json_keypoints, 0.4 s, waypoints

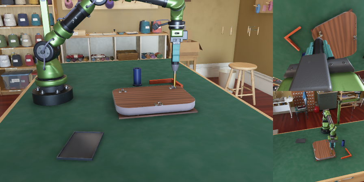R 533 -65 173, 1 0 -100, -25 -97 0, 32. Camera 200 -1078 375, 15 94 -32, 99 -16 -1
{"arm": {"points": [532.6, -64.3, 292.9, 539.7, -39.4, 172.9, 526.9, -90.1, 173.0]}}

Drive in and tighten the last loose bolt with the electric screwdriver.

{"arm": {"points": [531.9, -67.8, 300.2, 535.0, -57.6, 180.2, 529.8, -78.0, 180.2]}}
